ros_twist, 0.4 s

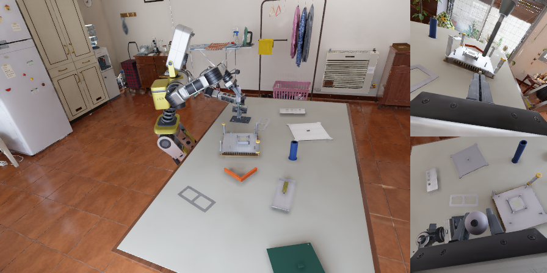R 460 -70 278, 55 -16 -82, -26 -96 1, 35. L 460 0 80, -17 -98 -13, -97 15 17, 2. Base. Camera 296 -1560 873, -6 85 -52, 100 1 -9

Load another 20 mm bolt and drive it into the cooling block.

right_twist: {linear: {x: 0.000, y: 0.000, z: 0.000}, angular: {x: 0.00, y: 0.00, z: 0.00}}
right_gripper: {position: 0.015}
left_twist: {linear: {x: -0.014, y: -0.098, z: 0.011}, angular: {x: -0.21, y: -0.29, z: -0.05}}
left_gripper: {position: 0.004}
cmd_vel: {linear: {x: 0.000, y: 0.000}, angular: {z: 0.000}}
